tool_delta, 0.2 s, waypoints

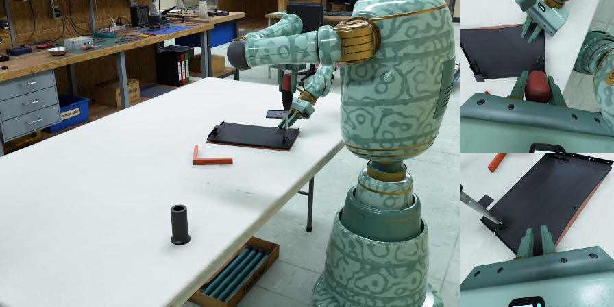R 190 614 1737, -67 64 -37, -48 0 88, 17. L 192 449 1660, 0 100 0, 81 0 -59, 37. Base. Camera 648, -1 38 92, 100 2 0

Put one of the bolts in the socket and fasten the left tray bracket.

R497499503500500500500 L500501510500500500490
